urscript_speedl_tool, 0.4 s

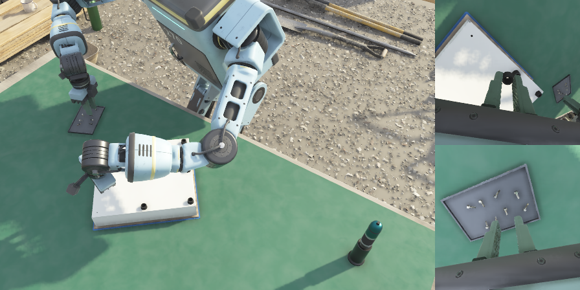R -480 1016 1054, 4 100 -1, 26 0 97, 24. L -354 934 660, -26 92 29, -60 -39 70, 17. Base. Camera 1819, 0 76 65, 100 0 0

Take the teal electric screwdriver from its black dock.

speedl(in_tool([0.000, 0.000, 0.000, 0.00, 0.00, 0.00]), a=5) # right
rq_move(199) # right
speedl(in_tool([0.077, -0.089, -0.009, 0.67, -0.01, 0.00]), a=5) # left
rq_move(254) # left
set_base([0.000, 0.000, 0.000])
